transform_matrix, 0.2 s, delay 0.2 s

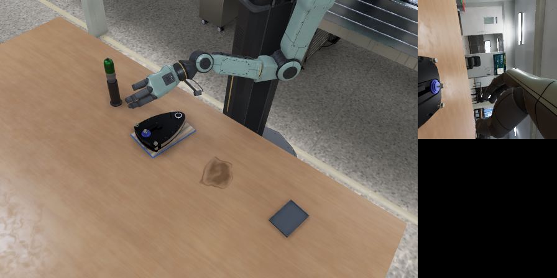R -35 -607 162, -45 -70 -56, 58 -70 41, 49, tips 20 23 149, 31 91 150, 8 91 150, -14 48 78. Base. Camera 795 -870 998, -52 37 -77, 50 86 7
matrix: 0.678 0.582 -0.449 -0.035 0.143 -0.703 -0.696 -0.607 -0.721 0.408 -0.560 0.162; gripper: 0.049; thumb: 0.020 0.023 0.149; index: 0.031 0.091 0.150; middle: 0.008 0.091 0.150; ring: -0.014 0.048 0.078
base: 0.000 0.000 0.000

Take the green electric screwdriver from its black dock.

matrix: 0.750 0.447 -0.487 -0.049 0.053 -0.774 -0.630 -0.610 -0.659 0.447 -0.605 0.172; gripper: 0.054; thumb: 0.019 0.020 0.149; index: 0.031 0.093 0.149; middle: 0.008 0.093 0.150; ring: -0.014 0.048 0.080
